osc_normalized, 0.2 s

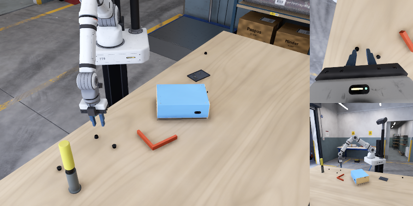R 645 -41 75, 1 9 -100, 21 97 9, 30. Base. Camera 1716 123 978, -80 6 -60, 8 100 0

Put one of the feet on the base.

[0.053, -0.071, -0.129, -0.083, 0.013, -0.012, 0.46, 0.000, 0.000, 0.000]
